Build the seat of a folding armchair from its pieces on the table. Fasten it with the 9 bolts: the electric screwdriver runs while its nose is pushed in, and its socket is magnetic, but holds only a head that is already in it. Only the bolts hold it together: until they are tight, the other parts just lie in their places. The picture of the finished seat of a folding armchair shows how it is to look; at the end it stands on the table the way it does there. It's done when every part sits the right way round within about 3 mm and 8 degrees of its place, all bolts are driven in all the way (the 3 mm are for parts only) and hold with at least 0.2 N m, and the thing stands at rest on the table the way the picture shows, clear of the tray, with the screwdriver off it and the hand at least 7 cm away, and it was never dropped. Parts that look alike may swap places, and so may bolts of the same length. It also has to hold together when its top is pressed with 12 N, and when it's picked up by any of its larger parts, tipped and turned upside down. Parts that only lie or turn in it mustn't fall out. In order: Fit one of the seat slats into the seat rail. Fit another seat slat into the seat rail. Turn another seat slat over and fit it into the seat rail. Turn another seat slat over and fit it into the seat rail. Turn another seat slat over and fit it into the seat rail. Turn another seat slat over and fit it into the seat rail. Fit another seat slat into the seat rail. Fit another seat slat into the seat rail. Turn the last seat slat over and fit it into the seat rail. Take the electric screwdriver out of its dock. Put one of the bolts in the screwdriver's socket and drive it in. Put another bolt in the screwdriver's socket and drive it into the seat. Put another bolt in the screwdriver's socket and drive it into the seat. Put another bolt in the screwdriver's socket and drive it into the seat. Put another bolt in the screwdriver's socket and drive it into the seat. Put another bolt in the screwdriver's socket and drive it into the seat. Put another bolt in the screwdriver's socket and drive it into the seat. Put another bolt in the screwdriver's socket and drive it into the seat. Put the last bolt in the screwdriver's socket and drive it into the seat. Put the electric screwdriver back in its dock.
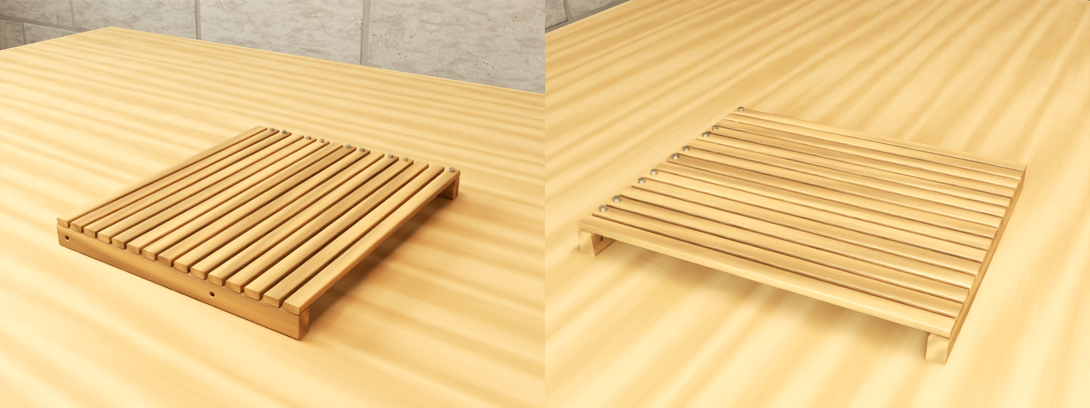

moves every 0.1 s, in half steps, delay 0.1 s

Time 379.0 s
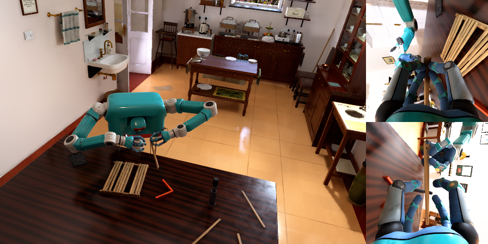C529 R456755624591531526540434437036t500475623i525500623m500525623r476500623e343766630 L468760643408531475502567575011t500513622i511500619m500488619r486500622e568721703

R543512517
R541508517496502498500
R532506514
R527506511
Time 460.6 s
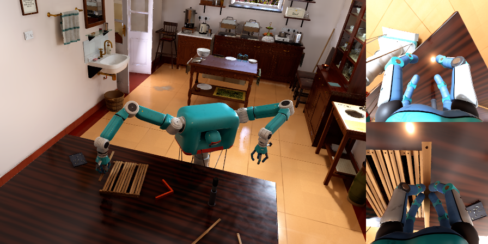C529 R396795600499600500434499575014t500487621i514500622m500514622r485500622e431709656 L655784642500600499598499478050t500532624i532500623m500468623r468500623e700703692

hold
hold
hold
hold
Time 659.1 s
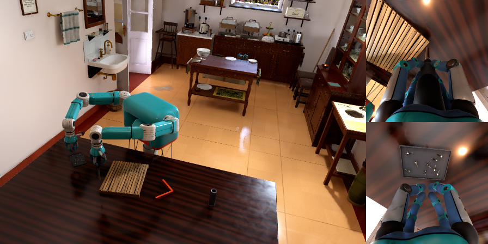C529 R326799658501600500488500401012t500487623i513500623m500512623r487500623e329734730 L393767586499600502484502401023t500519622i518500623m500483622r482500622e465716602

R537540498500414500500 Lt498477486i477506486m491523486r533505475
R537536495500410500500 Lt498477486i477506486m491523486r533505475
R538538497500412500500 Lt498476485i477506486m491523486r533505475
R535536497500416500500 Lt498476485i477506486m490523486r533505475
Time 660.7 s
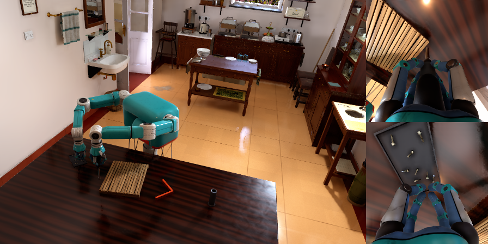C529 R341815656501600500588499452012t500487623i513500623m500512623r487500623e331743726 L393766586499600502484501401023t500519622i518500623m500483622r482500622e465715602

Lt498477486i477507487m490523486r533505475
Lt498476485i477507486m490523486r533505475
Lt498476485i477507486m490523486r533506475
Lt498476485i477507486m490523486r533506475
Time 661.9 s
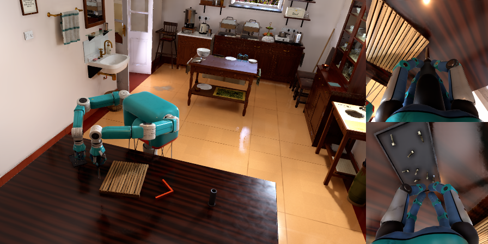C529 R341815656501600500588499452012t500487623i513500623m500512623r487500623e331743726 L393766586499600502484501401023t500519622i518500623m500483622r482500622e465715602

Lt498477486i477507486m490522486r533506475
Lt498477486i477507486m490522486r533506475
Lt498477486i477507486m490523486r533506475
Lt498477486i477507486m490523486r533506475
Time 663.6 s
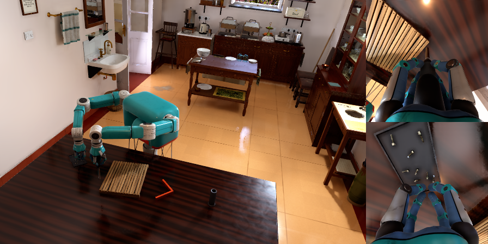C529 R341815656501600500588499452012t500487623i513500623m500512623r487500623e331743726 L393766586499600502484501401023t500519622i518500623m500483622r482500622e465715602

R496508525499502501500 Lt498477486i477507486m490522486r533506475
R493510531 Lt498477486i477507486m490522487r533506475
R493514531499502499500 Lt498477486i477507486m490522487r533506475
R495512521 Lt498477486i477507486m490522487r533506475
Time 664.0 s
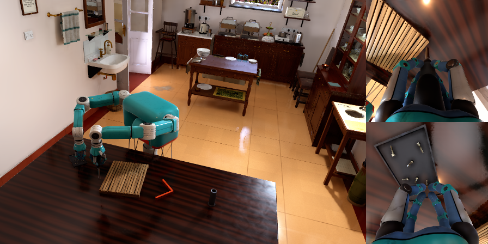C529 R339817661501600499587499451012t500487623i513500623m500512623r487500623e329743730 L393766586499600502484501401023t500519622i518500623m500483622r482500622e465715602

R500512511500502500500 Lt498477486i477507486m490522487r533506475
R498512504 Lt498477486i477507486m490522487r533506475
R501510501 Lt498477486i477507486m490522487r533506475
R501506501 Lt498477486i477507486m490522487r533506475
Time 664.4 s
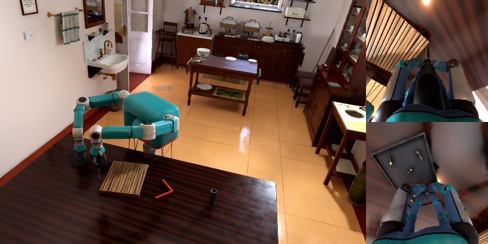C529 R339820663501600499587499450012t500487623i513500623m500512623r487500623e328744732 L393766586499600502484502401023t500519622i518500623m500483622r482500622e465715602

Lt498477486i477507486m490522487r533506475
Lt498477486i477507486m490522487r533506475
Lt498477486i477507486m490522487r533506475
Lt498477486i477507486m490522487r533506475
Lt498477486i477507486m490522487r533506475
Lt498477486i477507486m490522487r533506475
Lt498477486i477507486m490522487r533506475
Lt498477486i477507486m490522487r533506475
R501498501 Lt498477486i477507486m490522487r533506475
R501500501 Lt498477486i477507486m490522487r533506475
Lt498477486i477507486m490522487r533506475
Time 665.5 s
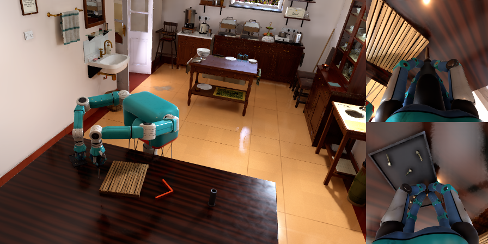C529 R339821663501600499587499450012t500487623i513500623m500512623r487500623e329745732 L393766586499600502484501401023t500519622i518500623m500483622r482500622e465715602

R501500501 Lt498477486i477507486m490522487r533506475
R501500501 Lt498477486i477507486m490522487r533506475
R501500501 Lt498477486i477507486m490522487r533506475
Lt498477486i477507486m490522487r533506475
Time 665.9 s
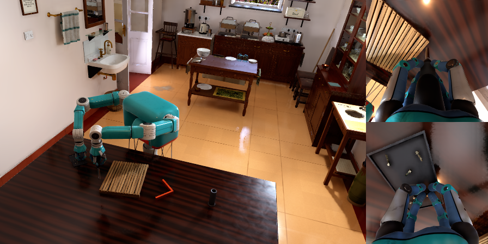C529 R339822663501600499587499450012t500487623i513500623m500512623r487500623e329746732 L393766586499600502484501401023t500519622i518500623m500483622r482500622e465715602

Lt498477486i477508486m490522487r533506475
Lt498477486i477508486m490522487r533506475
Lt498477486i477508486m490522487r533506475
Lt498477486i477508486m490522487r533506475
Re500536508 Lt498477486i477508486m490522487r533506475
Lt498477486i477508486m490522487r533506475
R500500503 Lt498477486i477508486m490522487r533506475
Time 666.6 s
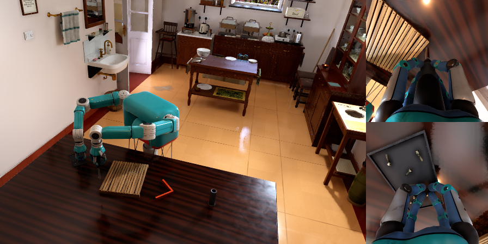C529 R339822663501600499587499450012t500487623i513500623m500512623r487500623e329748733 L393766586498600502484502401023t500519622i518500623m500483622r482500622e465715602

R500498500 Lt498477486i477508486m490522487r533506475
R501502501 Lt498477486i477508486m490522487r533506475
R501502501 Lt498477486i477508486m490522487r533506475
R501502501501498501500t500505500i495500500m500496500r505500500 Lt498477486i477508486m490522487r533506475
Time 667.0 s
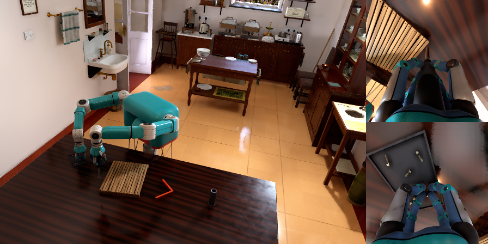C529 R339822663501600499587499450012t500487623i513500623m500512623r487500623e329750733 L393766586498600502484501401023t500519622i518500623m500483622r482500622e465715602

Lt498477486i477508486m490522487r533506475
R503502503500500500500t500505500i495500500m500495500r505500500 Lt498477486i477508486m490522487r533506475
Rt500505500i495500500m500495500r505500500 Lt498477486i477508486m490522487r533506475
Rt500505500i495500500m500495500r505500500 Lt498477486i477508486m490522487r533506475
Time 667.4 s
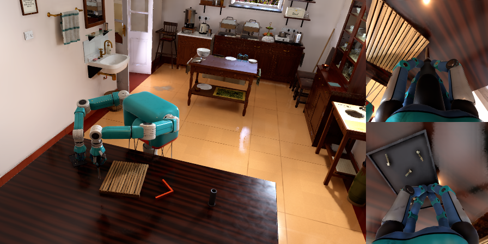C529 R339823663500600499587499451004t500492623i509500623m500509623r491500623e329750733 L393766586498600502484501401023t500519622i518500623m500483622r482500622e465715602

Ri494500500m500494500r505500500 Lt498477486i477508486m490522487r533506475
Rt500506497i491500496m500492496r509500496 Lt498477486i477508486m490522487r533506475
R503504503t500512493i484500491m500485491r516500491 Lt498477486i477508486m490522487r533506475
Rt500515491i480500487m500481487r520500487 Lt498477486i477508486m490522487r533506475
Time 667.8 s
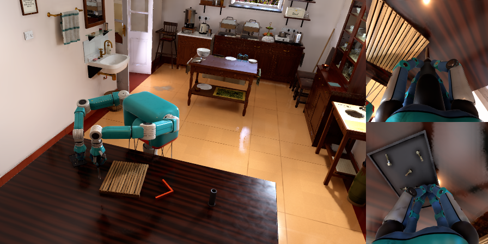C529 R339822663500600499587499450000t500493625i507500625m500507625r493500625e329750733 L393766586498600502484501401023t500519622i518500623m500483622r482500622e464715602

R501502501t500515491i480500487m500481488r520500487 Lt498477486i477508486m490522487r533506475
Lt498477486i477508486m490522487r533506475
Lt498477486i477508486m490522487r533506475
Lt498477486i477508486m490522487r533506475
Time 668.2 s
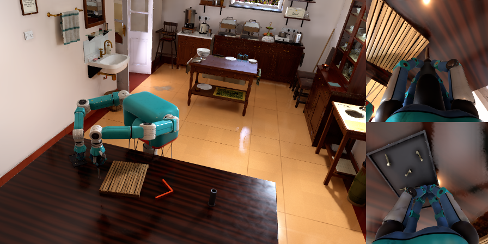C529 R339822663500600499587499450000t500494624i506500624m500505624r495500624e329750733 L393766586499600502484501401023t500519622i518500623m500483622r482500622e464715602

Lt498477486i477508486m490522487r533506475
Lt498477486i477508486m490522487r533506475
Lt498477486i477508486m490522487r533506475
Lt498477486i477508486m490521487r533506475
Lt498477486i477508486m490521487r533506475
Lt498477486i477508486m490521487r533506475
Lt498477486i477508486m490522487r533506475
Lt498477486i477508486m490522487r533506475
Re508576514 Lt498477486i477508486m490521487r533506475
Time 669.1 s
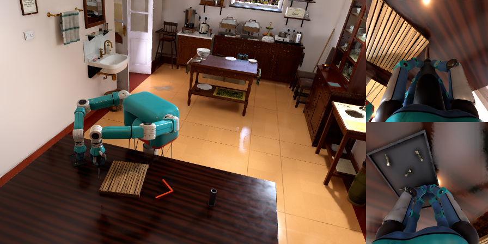C529 R339822663500600499587499450000t500494624i506500624m500505624r495500624e329750733 L393766586498600502484501401023t500519622i518500623m500483622r482500622e465715602

Lt498477487i477508486m490521488r533507475
Lt498477487i477508486m490521488r533507475
R500498503 Lt498477486i477508486m490521487r533507475
Lt498476485i477508486m490521487r533507475
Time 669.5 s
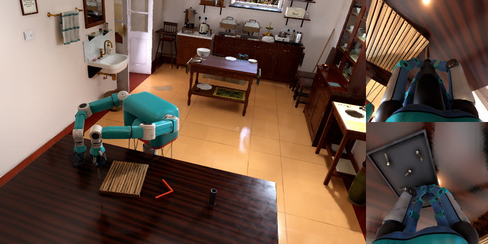C529 R339822663501600499587499451000t500494624i506500624m500505624r495500624e330760735 L393766586498600502484501401023t500519622i518500623m500483622r482500622e465715602

R500502503 Lt498476486i477508486m490521488r533507475
Lt498477486i477508486m490521488r533507475
R501498501 Lt498477486i477508486m490521488r533507475
Lt498477486i477508486m490521488r533507475
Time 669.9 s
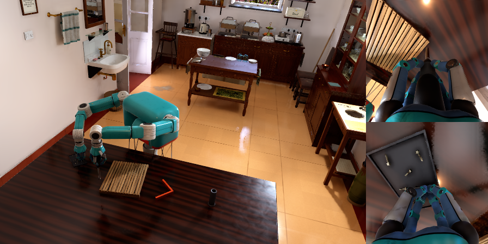C529 R339822663501600499587499451000t500494624i506500624m500505624r495500624e330760735 L393766586498600502484501401023t500519622i518500623m500483622r482500622e465715602

R501502501 Lt498477486i477508486m490521488r533507475
Lt498477486i477508486m490521488r533507475
R501498501 Lt498476486i477508486m490521488r533507475
Lt498476486i477508486m490521488r533507475
